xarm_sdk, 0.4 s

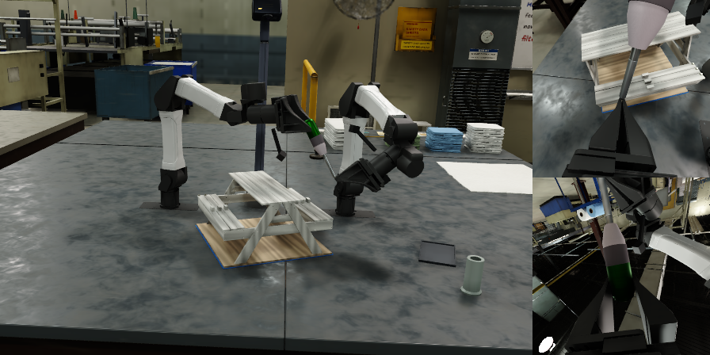R 284 157 328, 48 87 13, -88 48 4, 35. L 318 242 196, 21 -78 -59, -96 -5 -27, 1. Camera 1751 82 589, -96 -3 -27, -4 100 3
right.set_servo_cartesian([284.2, 156.9, 327.8, 16.7, 82.4, 78.1])
right.set_gripper_position(400)
left.set_servo_cartesian([317.9, 242.4, 196.0, -155.9, -49.4, -105.7])
left.set_gripper_position(15)

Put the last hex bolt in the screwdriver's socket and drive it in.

right.set_gripper_position(287)
left.set_servo_cartesian([317.7, 242.6, 195.5, -155.9, -49.3, -105.7])
left.set_gripper_position(162)
